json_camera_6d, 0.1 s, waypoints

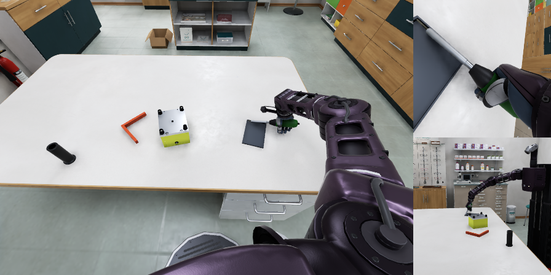R 340 -30 781, 9 88 47, 47 -45 75, 0, tips 13 35 101, 18 38 104, 4 32 102, -10 38 102, -24 41 91. Base. Head -18 54. Camera 1397, 0 -59 -81
{"arm": {"position": [0.340, -0.030, 0.781], "rotation": [-0.877, -0.161, 0.454, 0.474, -0.455, 0.754], "gripper": 0.000, "thumb": [0.013, 0.035, 0.101], "index": [0.018, 0.038, 0.104], "middle": [0.004, 0.032, 0.102], "ring": [-0.010, 0.038, 0.102], "little": [-0.024, 0.041, 0.091]}, "base": [0.000, 0.000, 0.000], "head": [-0.316, 0.941]}

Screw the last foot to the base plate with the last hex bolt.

{"arm": {"position": [0.342, -0.033, 0.783], "rotation": [-0.874, -0.153, 0.461, 0.469, -0.513, 0.719], "gripper": 0.000, "thumb": [0.018, 0.065, 0.084], "index": [0.013, 0.010, 0.083], "middle": [0.005, 0.025, 0.097], "ring": [-0.010, 0.039, 0.102], "little": [-0.026, 0.038, 0.090]}, "base": [0.000, 0.000, 0.000], "head": [-0.315, 0.941]}
